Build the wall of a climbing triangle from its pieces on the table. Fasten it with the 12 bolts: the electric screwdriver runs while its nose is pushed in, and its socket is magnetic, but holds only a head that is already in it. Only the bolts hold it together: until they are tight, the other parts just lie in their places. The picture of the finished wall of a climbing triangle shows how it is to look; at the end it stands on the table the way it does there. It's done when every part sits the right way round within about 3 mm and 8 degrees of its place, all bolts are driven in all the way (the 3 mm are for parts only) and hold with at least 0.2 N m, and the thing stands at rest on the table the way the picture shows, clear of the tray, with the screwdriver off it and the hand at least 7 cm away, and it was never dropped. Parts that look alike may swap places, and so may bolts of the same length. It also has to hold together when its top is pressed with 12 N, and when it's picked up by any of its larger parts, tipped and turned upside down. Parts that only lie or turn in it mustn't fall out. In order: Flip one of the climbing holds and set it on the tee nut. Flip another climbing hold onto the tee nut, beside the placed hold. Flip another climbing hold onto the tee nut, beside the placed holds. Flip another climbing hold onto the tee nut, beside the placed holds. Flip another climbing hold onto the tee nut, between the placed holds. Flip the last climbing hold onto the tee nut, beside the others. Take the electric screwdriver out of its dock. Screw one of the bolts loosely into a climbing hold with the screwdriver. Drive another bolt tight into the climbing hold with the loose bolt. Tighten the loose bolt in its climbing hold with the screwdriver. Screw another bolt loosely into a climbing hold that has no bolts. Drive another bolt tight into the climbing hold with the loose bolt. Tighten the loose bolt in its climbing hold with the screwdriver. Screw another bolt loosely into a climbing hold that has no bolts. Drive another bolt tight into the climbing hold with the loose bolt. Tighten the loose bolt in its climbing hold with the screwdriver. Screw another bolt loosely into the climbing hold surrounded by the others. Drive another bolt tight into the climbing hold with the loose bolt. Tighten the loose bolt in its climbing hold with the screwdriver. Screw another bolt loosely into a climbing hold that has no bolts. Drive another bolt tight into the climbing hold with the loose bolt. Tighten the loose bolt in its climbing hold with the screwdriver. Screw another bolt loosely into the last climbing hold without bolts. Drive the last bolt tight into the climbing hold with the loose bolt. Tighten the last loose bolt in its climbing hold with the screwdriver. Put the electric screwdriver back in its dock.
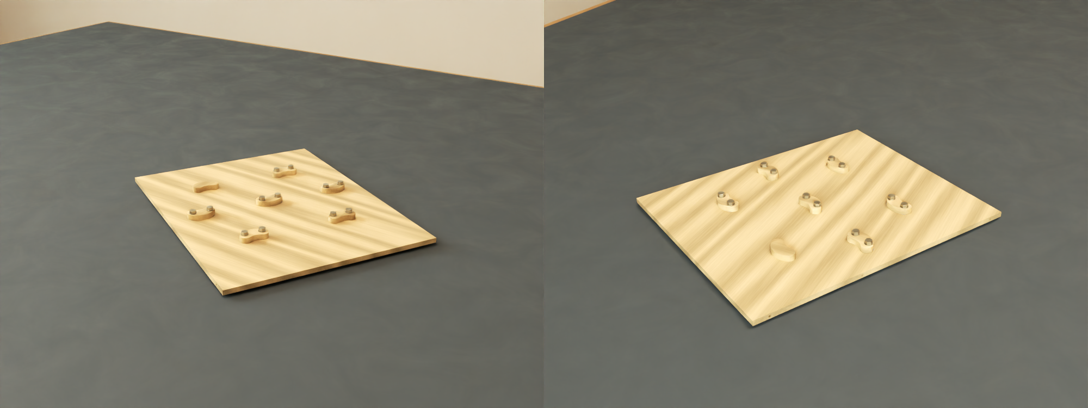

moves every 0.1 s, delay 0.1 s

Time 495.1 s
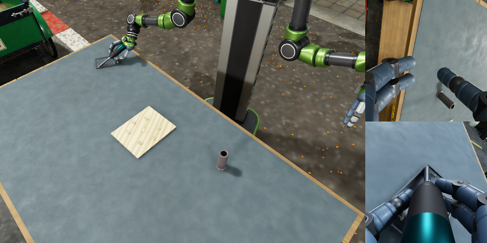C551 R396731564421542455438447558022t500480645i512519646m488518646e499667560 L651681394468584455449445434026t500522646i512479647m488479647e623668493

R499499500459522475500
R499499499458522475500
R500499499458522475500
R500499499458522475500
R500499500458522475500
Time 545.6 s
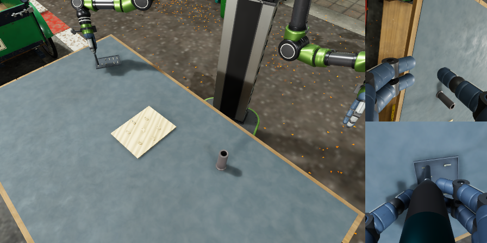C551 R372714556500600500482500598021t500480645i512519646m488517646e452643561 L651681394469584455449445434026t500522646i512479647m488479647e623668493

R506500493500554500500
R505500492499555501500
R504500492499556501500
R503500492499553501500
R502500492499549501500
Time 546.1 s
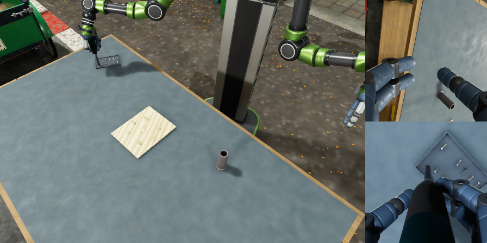C551 R374714554500600500551500586021t500480645i512519646m488517646e467655558 L651681394469584455449445434026t500522646i512479647m488479647e623668493

R500499493500537501500
R498499494500523501500
R497497496
R497495498
R497493499
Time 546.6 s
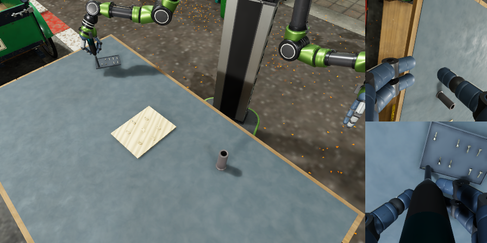C551 R373714551500600500581500559021t500480645i512519646m488517646e474659554 L651682394469584455449445434026t500522646i512479647m488479647e623668493

R498490500
R502490499501496503500
R507492498504490506500
R515494495507481510500
R521495494511473515500
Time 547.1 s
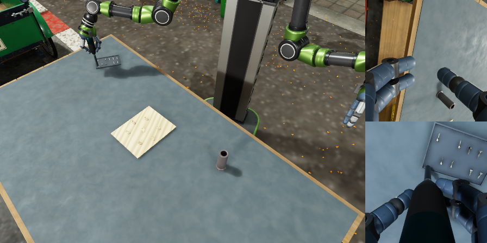C551 R373712550496600502578502563021t500480645i512519646m488517646e475660554 L651681394469584455449445434026t500522646i512479647m488479647e623668493

R526497494514466519500
R530499495516461522500
R532502498516459523500
R533505501517458523500
R531508506517458523500
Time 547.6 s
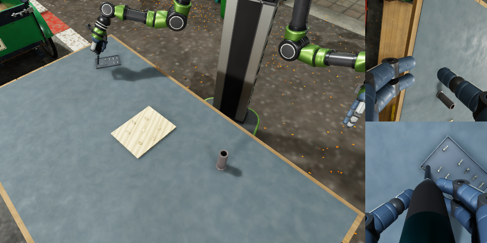C551 R383712549467594513540502592021t500480645i512519646m488517646e492666552 L651681394469584455449445434026t500522646i512479647m488479647e623668493

R530510508517458523500
R527512512516459523500
R524513514515460522500
R521515517515461522500m500483493
R518516519515462521500
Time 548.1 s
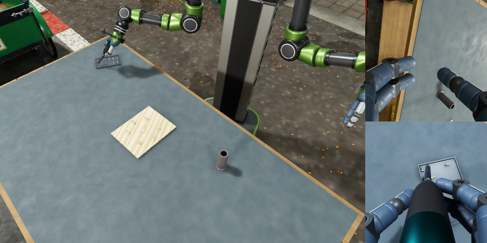C551 R393716552435576505488484598021t500480645i512519646m488517646e510669552 L651681394468584455449445434026t500522646i512479647m488479647e623668493

R515517521515463521500
R512518522515463520500
R509519524515463520500
R506518526515463520500
R504518527515464520500
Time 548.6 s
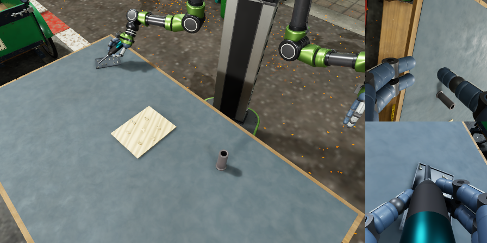C551 R398723560420557482452457576021t500480645i512519646m488517646e513669552 L651681394468584455449445434026t500522646i512479647m488479647e623668493

R501516527515465520500
R500513522513470517500
R499510518510476513500
R499506511507484508500
hold
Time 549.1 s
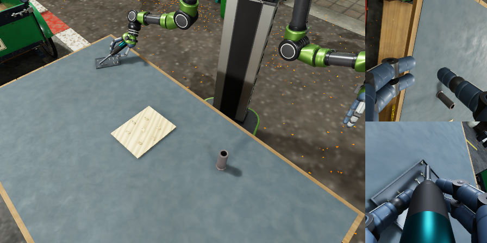C551 R398729568421543457440433543021t500480645i512519646m488517646e503668558 L651681394468584455449445434026t500522646i512479647m488479647e623668493

hold
hold
hold
hold
hold
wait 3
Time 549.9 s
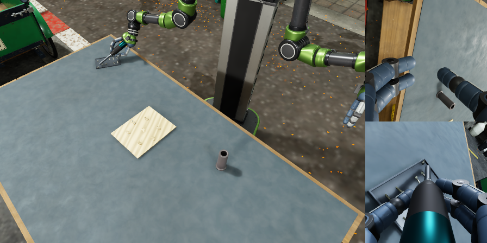C551 R398729569422543454439431539021t500480645i512519646m488517646e501667560 L651681394468584455449445434026t500522646i512479647m488479647e623668493

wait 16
R501501498
R501502496
R502504493
R502505492
R500504493
R498503495
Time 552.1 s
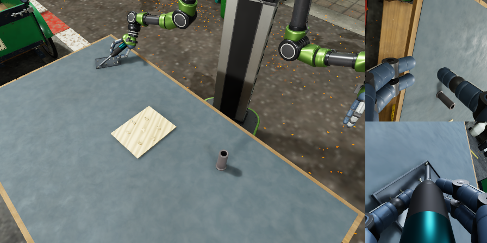C551 R398731566422543454439431539021t500480645i512519646m488517646e501668559 L651681394469584455449445434026t500522646i512479647m488479647e623668493

R497501496
R496500497
R497499497
R497499497
hold
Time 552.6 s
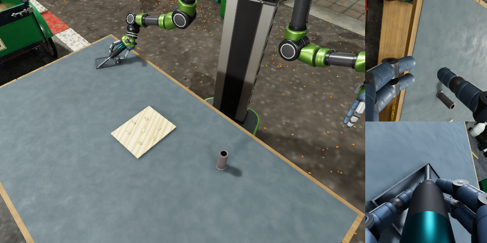C551 R396731565422543454439431539021t500480645i512519646m488517646e501667559 L651681394468584455449445434026t500522646i512479647m488479647e623668493

R499499498499500499500
R500499498492504495500
R500499498483509490500
R500500499472515484500
R500500499465519479500
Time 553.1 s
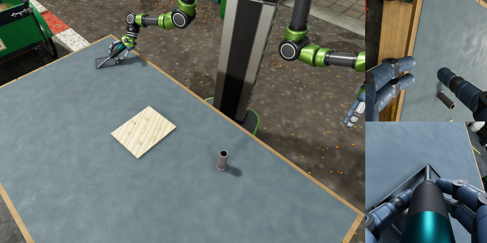C551 R396731564422543454438438548021t500480645i512519646m488517646e500667559 L651681394468584455449445434026t500522646i512479647m488479647e623668493

R501499499461521476500
R501499499459522475500
R501498499459522475500
R501499500459522475500
R500498500459522475500
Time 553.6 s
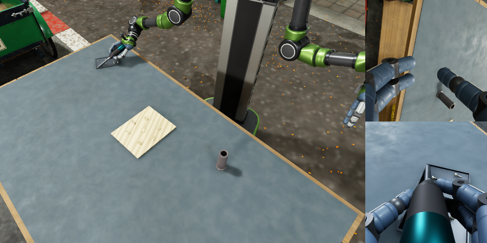C551 R396731564422542455447493585021t500480645i512519646m488517646e495666564 L651681394468584455449445434026t500522646i512479647m488479647e623668493

R500498500458522475500
R500498499458522475500
R500498500460521476500
R501499500466518479500
R502499501475513485500
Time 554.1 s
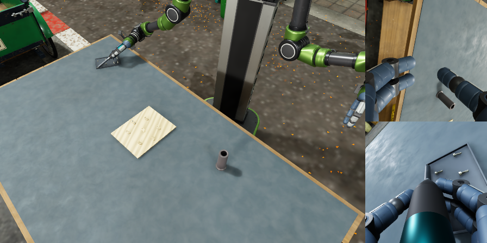C551 R396731564422542454480553582021t500480645i512519646m488517646e493665566 L651681394468584455449445434026t500522646i512479647m488479647e623668493

R503500501489506493500
R503500501503498502500
R502500501518490511500
R501500501529484517500
R500500501534482519500
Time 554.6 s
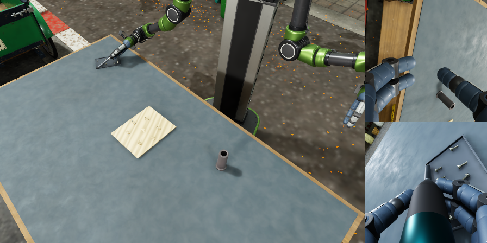C551 R397731564422542454484558580021t500480645i512519646m488517646e493665566 L651681394468584455449445434026t500522646i512479647m488479647e623668493

R499499500534482519500
R499499500532482518500
R499499500531483518500
R499500501533481519500
R500500501537480521500
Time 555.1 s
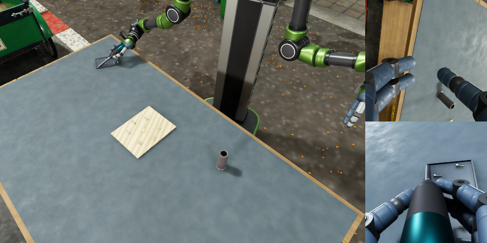C551 R396731564422542454454512588021t500480645i512519646m488517646e493665566 L651681394468584455449445434026t500522646i512479647m488479647e623668493

R500500501539478523500
R501500501541478524500
R500500501541477524500
R501499501540478523500
R501497502532482518500
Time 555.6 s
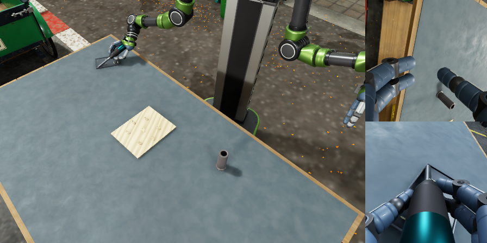C551 R396731564422542454438453562021t500480645i512519646m488517646e497666562 L651681394469584455449445434026t500522646i512479647m488479647e623668493

R501496502523488512500
R502494503513493507500
R503493503
R503490502502500500500
R503487499500502497500
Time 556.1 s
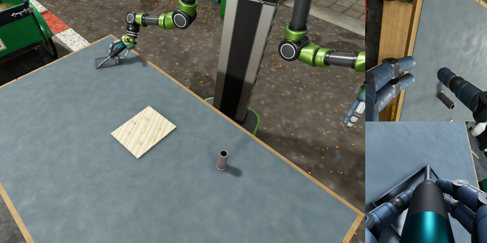C551 R397730565422543454439431538021t500480645i512519646m488517646e501668559 L651681394469584455449445434026t500522646i512479647m488479647e623668493

R503481493500506492500
R504476486500511487500
R503472479500516480500
R502469473500521475500
R499468469500524471500
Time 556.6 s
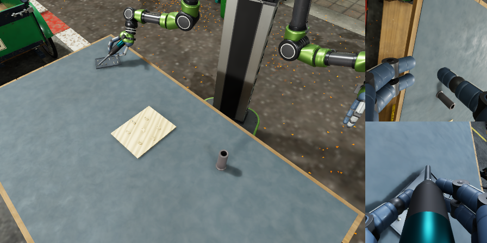C551 R398723560425555464434441546021t500480645i512519646m488517646e505668556 L651681394469584455449445434026t500522646i512479647m488479647e623668493

R495468467500526469500
R490469468500527467500
R486470469500528465500
R482472469500530463500
R478474470500531461500
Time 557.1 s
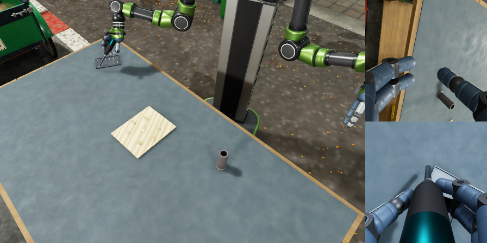C551 R394712549446583487436469570021t500480645i512519646m488517646e499668554 L651681394468584455449445434026t500522646i512479647m488479647e623668493

R475477472500532461500
R474479475500531462500
R478483480500526467500
R483487486500520474500
R490491492500513484500
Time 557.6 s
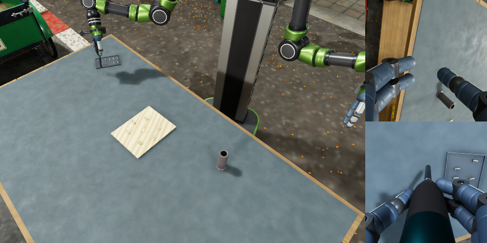C551 R385705539490600500460496592021t500480645i512519646m488517646e472658553 L651681394469584455449445434026t500522646i512479647m488479647e623668493

hold
hold
hold
hold
hold
hold
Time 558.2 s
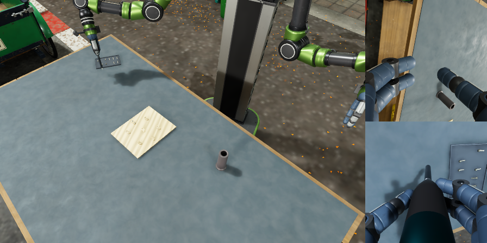C551 R384704537500600500468500595021t500480645i512519646m488517646e464653552 L651681394469584455449445434026t500522646i512479647m488479647e623668493

R501498501
hold
hold
hold
hold
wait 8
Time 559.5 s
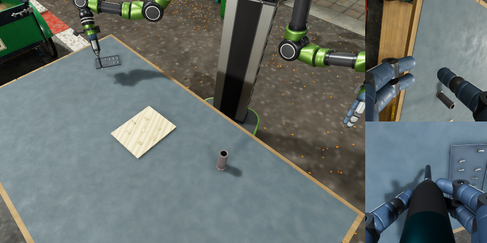C551 R384704537500600500468500595021t500480645i512519646m488517646e464653552 L651681394469584455449445434026t500522646i512479647m488479647e623668493

hold
hold
hold
hold
hold
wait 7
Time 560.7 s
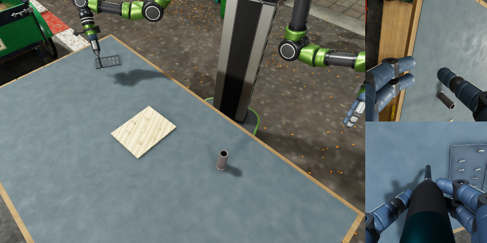C551 R384704537500600500468500595021t500480645i512519646m488517646e464653552 L651681394469584455449445434026t500522646i512479647m488479647e623668493

hold
hold
hold
hold
hold
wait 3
